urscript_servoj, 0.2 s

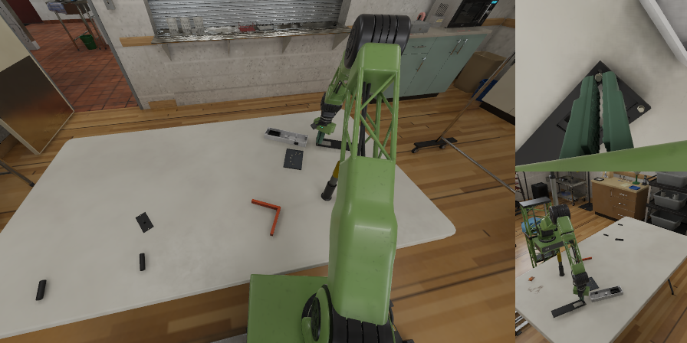R joints 9 52 90 2 46 -147, 909 -127 17, -13 5 -99, 69 72 -5, 6. Torso joints 587. Base. Head 2 48. Camera 19 197 747, 67 2 -74, 3 -100 0
servoj([0.1560, 0.9129, 1.5719, 0.0360, 0.8049, -2.5652])
rq_move(240)
set_torso([0.587])
set_base([0.000, 0.000, 0.0000])
set_head([0.0336, 0.8361])

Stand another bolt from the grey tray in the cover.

servoj([0.1551, 0.9158, 1.5729, 0.0368, 0.8010, -2.5652])
rq_move(242)
set_base([0.000, 0.000, 0.0003])
